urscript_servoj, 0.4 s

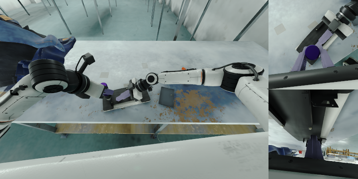R joints 73 30 -104 91 117 -27 124, 442 63 32, 0 77 -64, -100 -1 0, 0. L joints 51 41 -51 136 53 -96 42, 418 100 163, 43 -26 -86, -53 -85 -1, 37. Torso joints 335. Base. Head -6 54. Camera 142 -8 534, 59 -6 -81, -10 -99 0
servoj([1.2715, 0.5267, -1.8149, 1.5907, 2.0462, -0.4789, 2.1590]) # right
rq_move(255) # right
servoj([0.8818, 0.7091, -0.8899, 2.3656, 0.9175, -1.6762, 0.7412]) # left
rq_move(181) # left
set_torso([0.335])
set_base([0.000, 0.000, 0.0000])
set_head([-0.1049, 0.9416])

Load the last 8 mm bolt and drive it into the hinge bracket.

servoj([1.3035, 0.5211, -1.8499, 1.5936, 2.0860, -0.4640, 2.1460]) # right
servoj([0.8537, 0.6871, -0.8523, 2.3604, 0.9142, -1.7057, 0.7218]) # left
rq_move(253) # left
set_torso([0.331])
set_base([0.000, 0.000, 0.0002])
